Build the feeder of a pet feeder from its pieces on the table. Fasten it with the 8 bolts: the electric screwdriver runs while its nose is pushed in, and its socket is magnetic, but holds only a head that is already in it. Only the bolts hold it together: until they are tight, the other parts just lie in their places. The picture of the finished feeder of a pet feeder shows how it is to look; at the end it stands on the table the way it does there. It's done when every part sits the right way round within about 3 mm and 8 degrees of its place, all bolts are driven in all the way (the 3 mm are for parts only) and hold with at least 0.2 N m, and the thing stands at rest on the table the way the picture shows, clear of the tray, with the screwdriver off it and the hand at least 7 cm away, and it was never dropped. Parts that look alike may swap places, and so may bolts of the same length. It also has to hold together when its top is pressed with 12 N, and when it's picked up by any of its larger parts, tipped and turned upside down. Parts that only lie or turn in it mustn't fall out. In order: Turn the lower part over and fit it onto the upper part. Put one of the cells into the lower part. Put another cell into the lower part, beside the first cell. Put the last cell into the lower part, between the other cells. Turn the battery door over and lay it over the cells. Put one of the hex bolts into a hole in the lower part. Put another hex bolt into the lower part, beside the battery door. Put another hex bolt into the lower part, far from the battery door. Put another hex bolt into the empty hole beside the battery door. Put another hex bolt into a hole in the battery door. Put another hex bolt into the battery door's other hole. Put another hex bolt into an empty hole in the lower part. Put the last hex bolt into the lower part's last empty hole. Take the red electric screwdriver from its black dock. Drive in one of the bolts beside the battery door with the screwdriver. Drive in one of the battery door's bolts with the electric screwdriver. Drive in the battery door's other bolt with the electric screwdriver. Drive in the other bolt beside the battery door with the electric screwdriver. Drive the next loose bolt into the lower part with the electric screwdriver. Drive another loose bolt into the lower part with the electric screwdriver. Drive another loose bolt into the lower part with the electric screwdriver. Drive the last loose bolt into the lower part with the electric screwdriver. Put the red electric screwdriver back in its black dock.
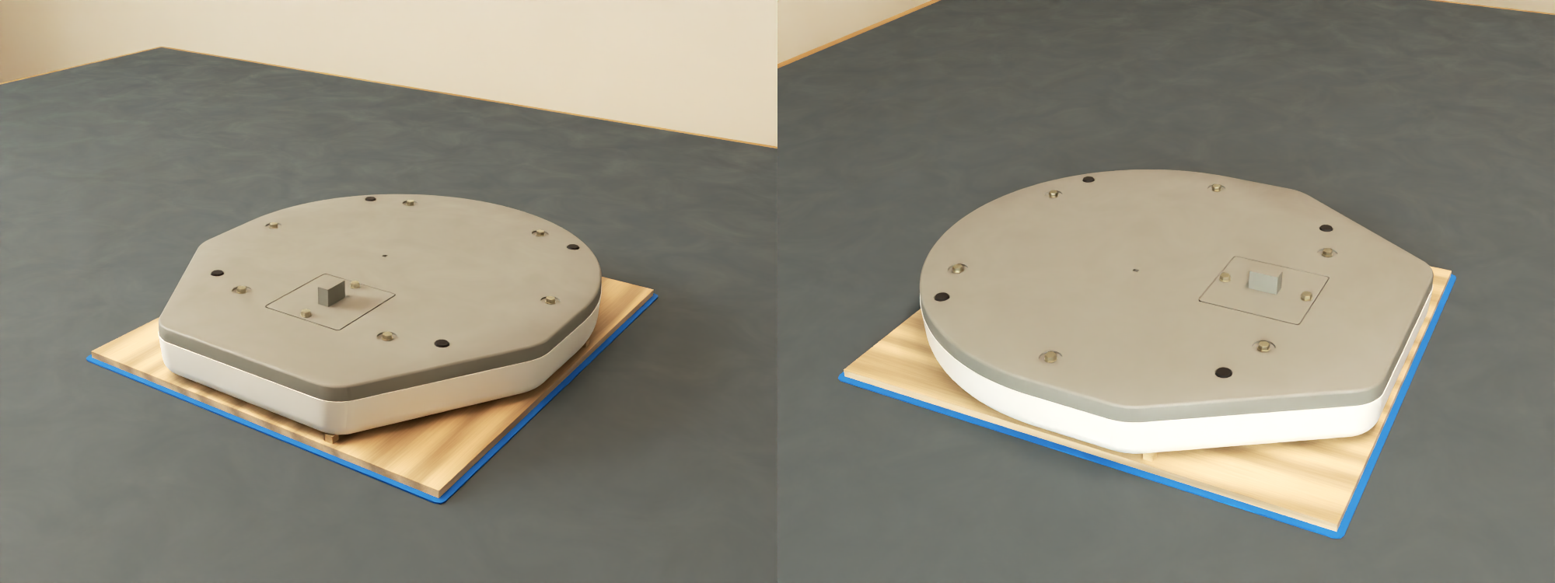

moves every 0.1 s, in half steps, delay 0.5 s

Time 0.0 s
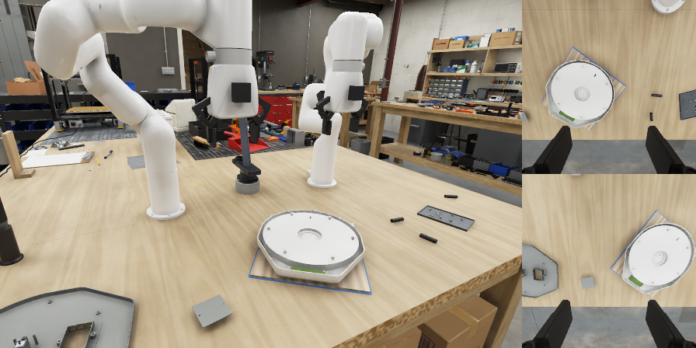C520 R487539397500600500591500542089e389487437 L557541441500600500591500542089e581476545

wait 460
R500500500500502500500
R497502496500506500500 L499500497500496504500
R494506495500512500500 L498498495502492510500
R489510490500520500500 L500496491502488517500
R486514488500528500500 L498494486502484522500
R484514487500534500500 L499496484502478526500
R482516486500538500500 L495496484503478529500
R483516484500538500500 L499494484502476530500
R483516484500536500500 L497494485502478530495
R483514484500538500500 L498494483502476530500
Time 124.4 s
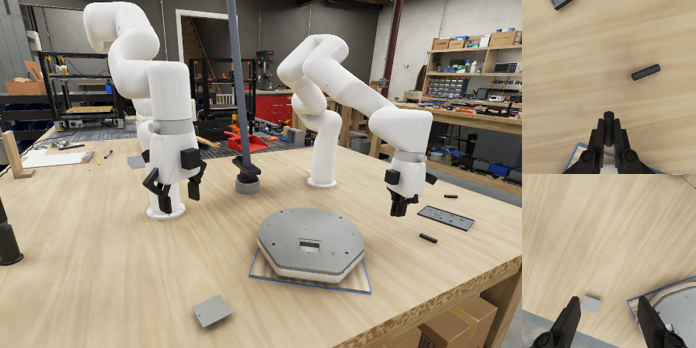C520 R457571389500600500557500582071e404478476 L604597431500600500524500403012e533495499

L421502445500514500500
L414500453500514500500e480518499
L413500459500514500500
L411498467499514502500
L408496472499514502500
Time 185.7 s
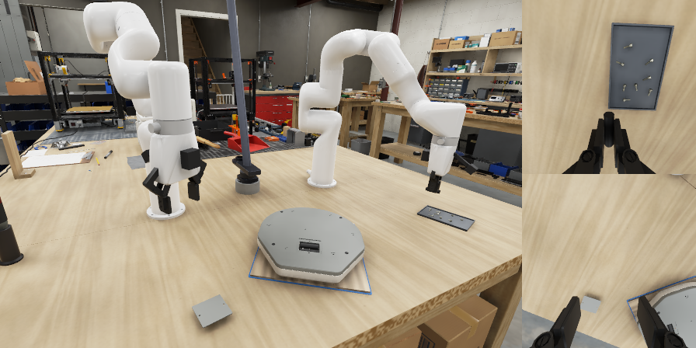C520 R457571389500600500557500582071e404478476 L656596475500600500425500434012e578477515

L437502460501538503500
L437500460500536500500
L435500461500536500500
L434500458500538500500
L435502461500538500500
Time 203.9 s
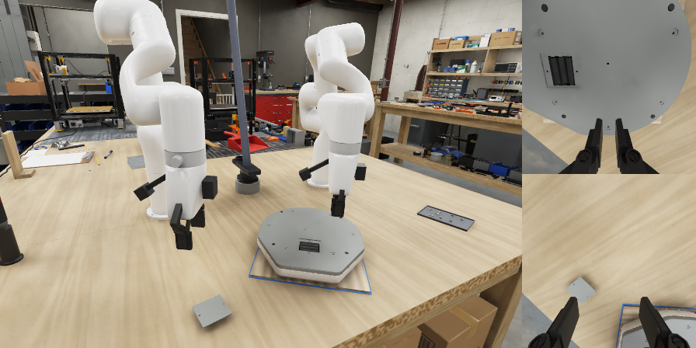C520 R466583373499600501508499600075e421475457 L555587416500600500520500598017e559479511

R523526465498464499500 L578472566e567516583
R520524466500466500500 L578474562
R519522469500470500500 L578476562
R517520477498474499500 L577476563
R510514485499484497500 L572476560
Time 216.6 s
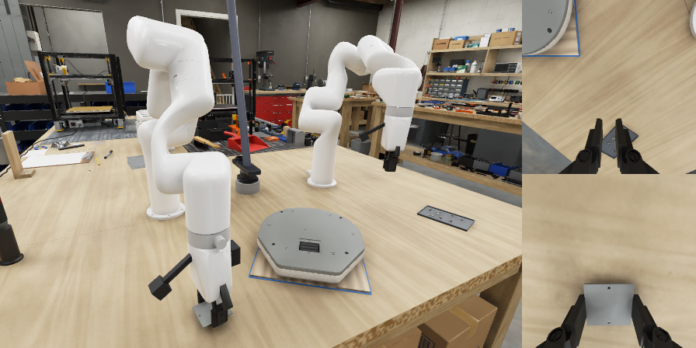C520 R478611354499600499445500584056e449487433 L606571459501600500520500598017e595485562

R509456514511504492500 L482496491498464508500
R517462523518506487500 L482494491499462511500e500500500
R523468530524508481500 L481496490499464511500
R526474536528508476500 L481496488499464511500
R529474535529510475500 L481496490500464509500
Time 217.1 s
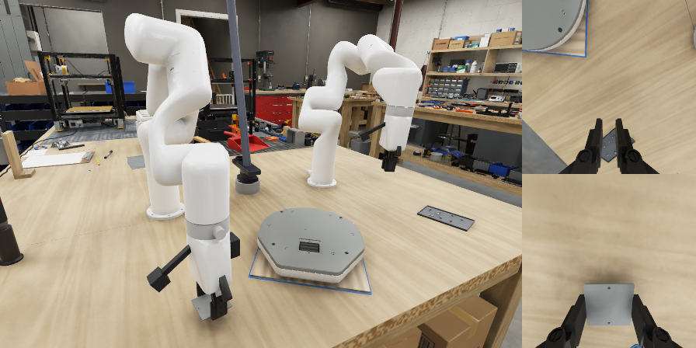C520 R478606354500600499445501584056e447485435 L604571458497600500507501600017e594484561

R530480538529510475500 L482494491500464509500
R531482536529508475500 L482496491501464512500
R529484535529508475500 L483496489501464512500
R531484536529510475500 L481496488502464513500
R532484537529510475500 L481496490503464511500
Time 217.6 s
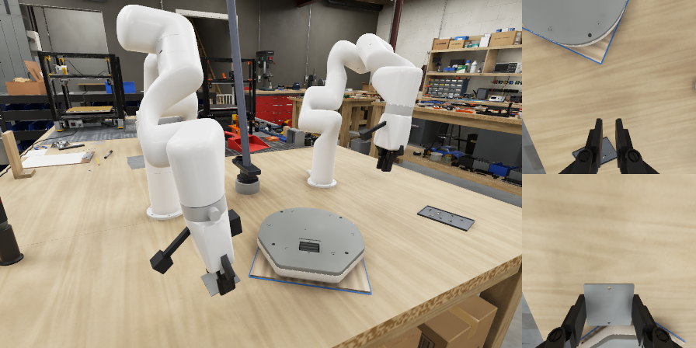C520 R482596361513598514450494586056e442482437 L599570455489599496475501597017e593483560

R530482538529510475500 L482496491503464511500
R527480539529510475500 L481494488502466513500
R529480540526510475500 L481496488502466513507
R525482538526510475500 L481496488505464512500
R524482535529510475500 L481496490507466513500
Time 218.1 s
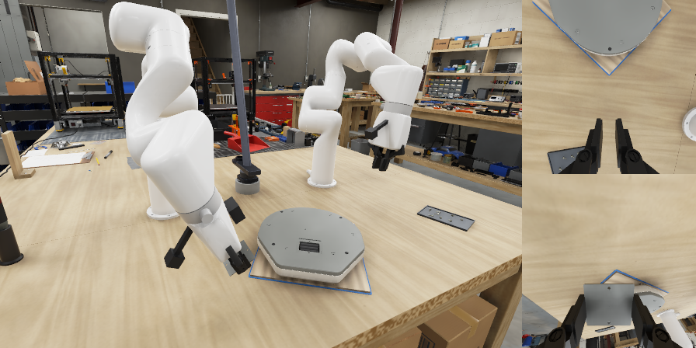C520 R490591370536586536454482587056e440483435 L594568452482598493444496583017e591482559

R525480534529510475500 L481494488507466513500
R529480535529508475500 L483494489506466514500
R529478535529510475500 L482494491506466514500
R526478536529510475500 L482496491509464514500
R526478536529510475500 L481496490509466514500
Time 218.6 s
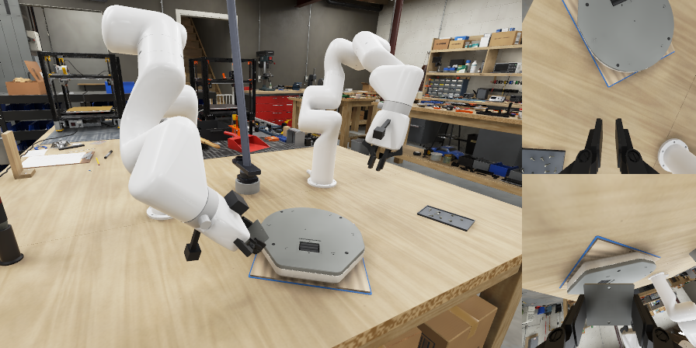C520 R497586380556566551457471585056e439483433 L590567449475596489421486560017e589481558

R526478536527510474500 L482496491507466513500e503500499
R525478534528510476500 L482496491508466515500
R527478535528510476500 L481498490510466516500
R527478535529510475500 L481496490510468515500
R525476534527510474500 L481496490510468515500
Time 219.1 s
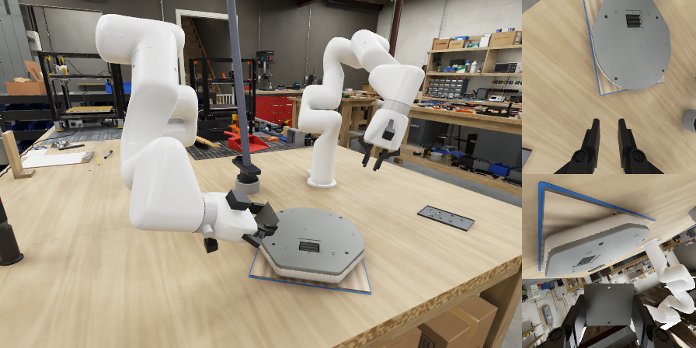C520 R504580390572537558457459580056e438485429 L585566446467593486409472531024e587480556

R526476536529510475500 L481496490512468515500
R526476536529510475500 L482496491512468515500
R525482538529510475500 L481494490511468517500
R526482536526510475500 L481494490511466517500
R524484533526510477500 L481496490514468516500
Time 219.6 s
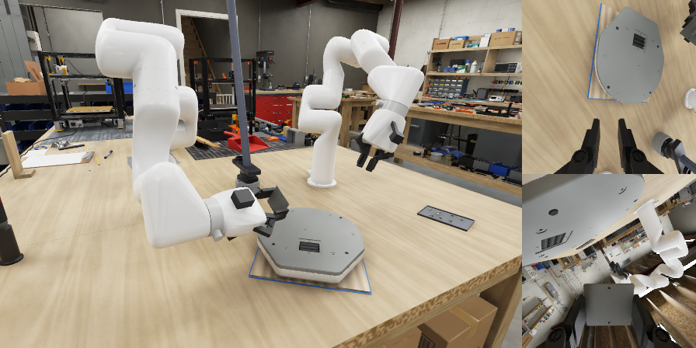C520 R511574398582506557453449573056e439488425 L580565444460590482409459501024e587479555

R522484527524508481500 L481494488514470516500
R514490521517506484500 L481496488514470516500
R510492512510504489500 L481494488514470516500
L482494491516470517500
L482494491516470517500
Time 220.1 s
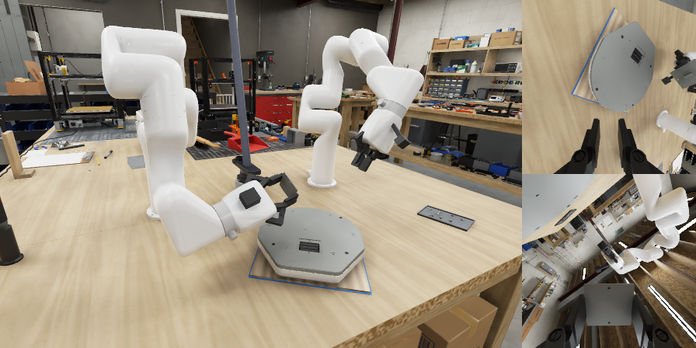C520 R518568408584474547447443563056e441492420 L575564441453586479420448470024e585479554

R499500502 L482496491516470517500
L481498490515472519500
L481496490517472520500
L481496490518472518500
L481494490518472518500
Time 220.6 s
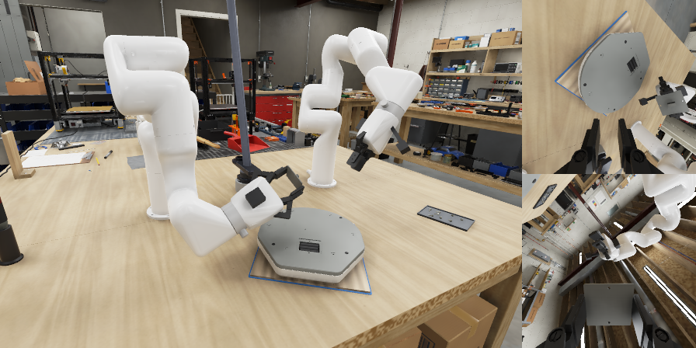C520 R522566412582458538443442558056e443495417 L570563438447581476440444442024e584478551

L482496491518472518500
L482496491519474519500
L482496491519474519500
L481496488519474519500
L481496488519474519500
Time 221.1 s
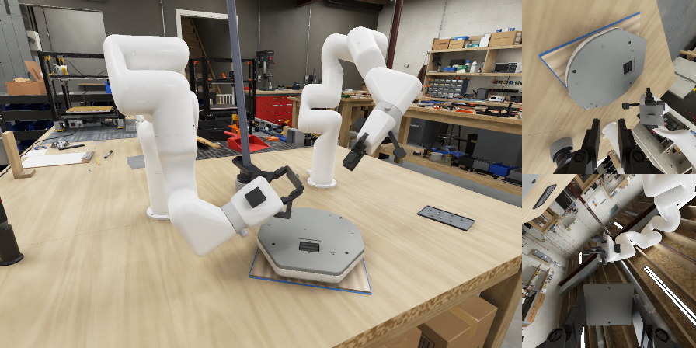C520 R522566413582458538443442558056e443495417 L565562436440576473468447422024e583477549

L481494490519476519500
L481494490521476520500
L481494488521476520500
L483494489521476520500
L483494489521478520500
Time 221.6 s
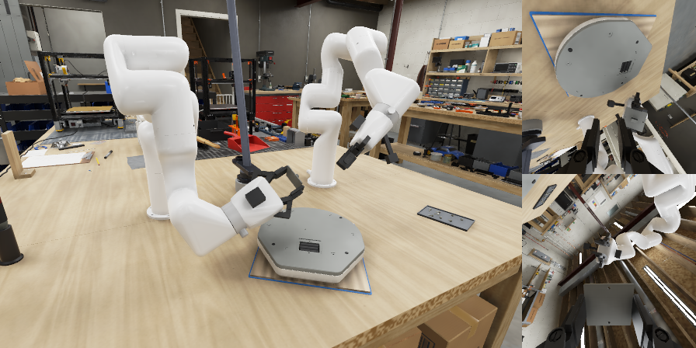C520 R522566413582458538443442558056e443495417 L560560433435570470497459409024e582476547

L483496489523478521500e504498488
L481496488523478521500
L483496489521478520500
L481496490521478520500
L482496491523478521500
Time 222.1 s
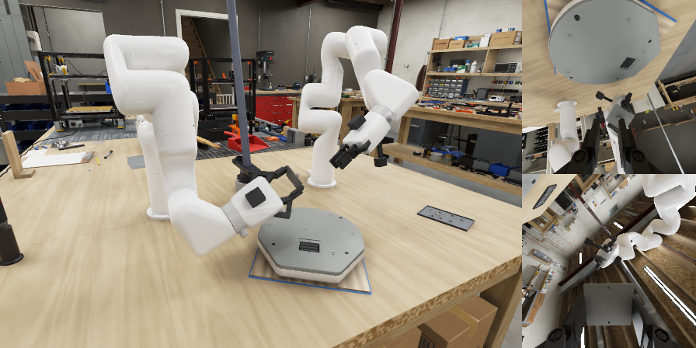C520 R522566413582458538443442558056e443495417 L555559430430563468524479405024e581476544

L482496491525480522500
L482496491525482522500
L481494488525482522500
L483496489525482522500
L483494489525482522500
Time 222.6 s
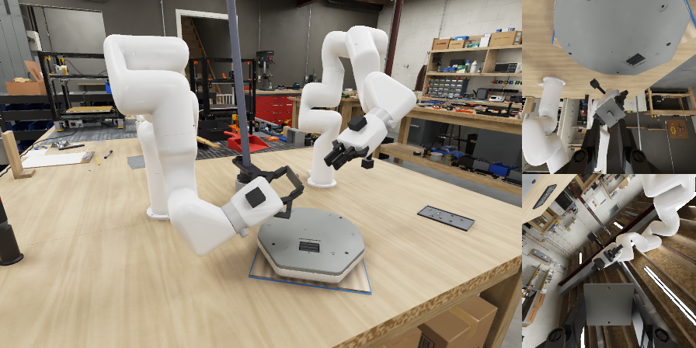C520 R522566413582458538443442558056e443495417 L551558427425557466544504410024e581475541

L482496491526482520500
L478498491524484519500
L476502490520486517500
L475504487513488514500
L473508486509492509500
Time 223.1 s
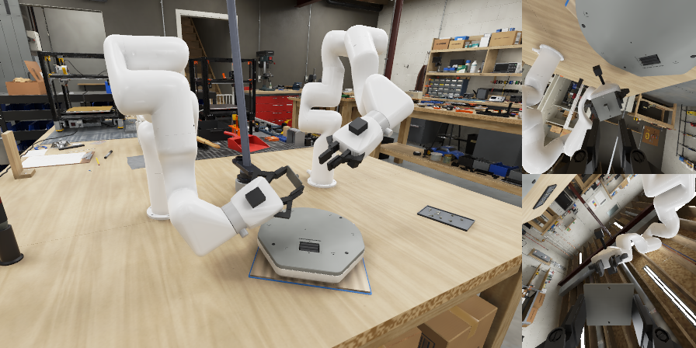C520 R522566413582458538443442558056e443495417 L546557424421549464555533424024e579475537

L476510490
L483508493
L493504496
hold
hold
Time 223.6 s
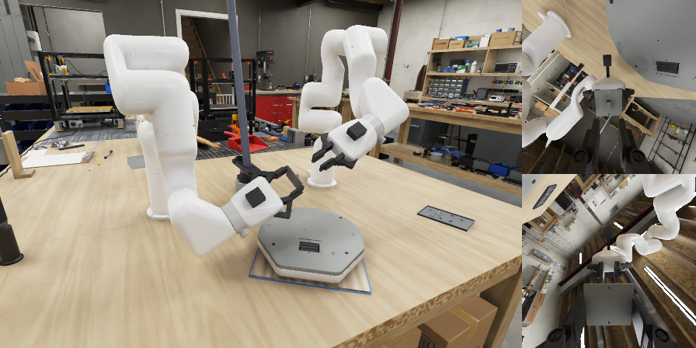C520 R522566413582458538443442558056e443495417 L540556421418543462557556440024e578475533

hold
hold
hold
hold
hold
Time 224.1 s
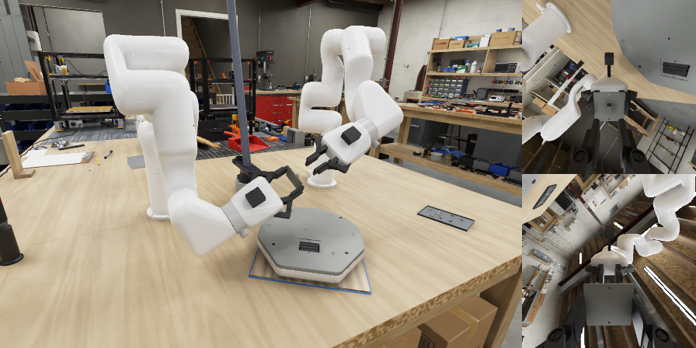C520 R522566413582458538443442558056e443495417 L536558420418542462557558442024e576475531

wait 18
L497500501
L492504498
L485508494
L477512488
L472514485
L467518485
L470518484
L475512487
L483508493
L490506497
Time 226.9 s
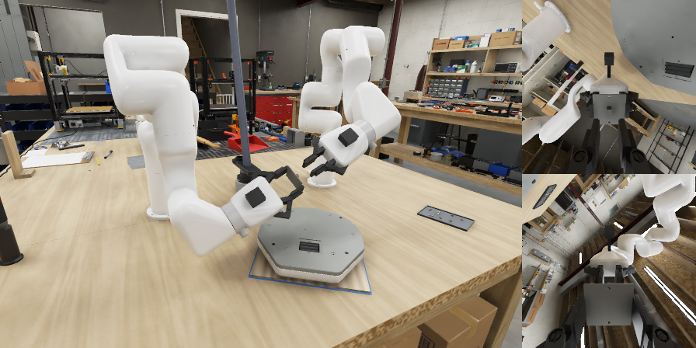C520 R522566413582458538443442558056e443495417 L534559418418542462557558442024e575475529

L495502497
hold
hold
L500500500500498500476
hold
